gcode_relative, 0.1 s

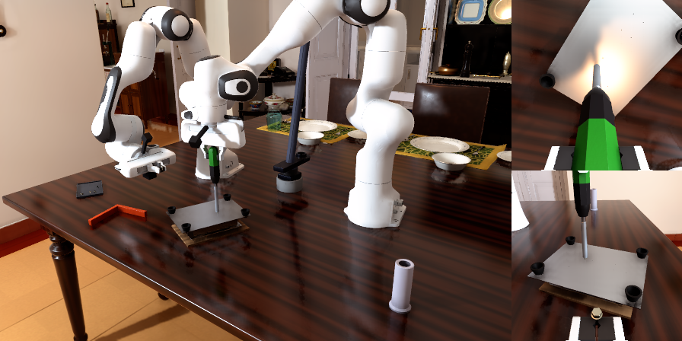R 420 -238 155, 4 99 -10, 100 -4 0, 2. L 402 2 242, 1 0 -100, 23 -97 0, 28. Camera 1250 854 632, -73 -59 -35, -63 78 -2

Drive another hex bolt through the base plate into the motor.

T1 G91 G1 X0.0 Y0.0 Z0.0 A0.0 B0.0 C0.0 S0.0
T2 G91 G1 X-0.6 Y-0.4 Z-0.9 A0.0 B0.0 C0.0 S0.0
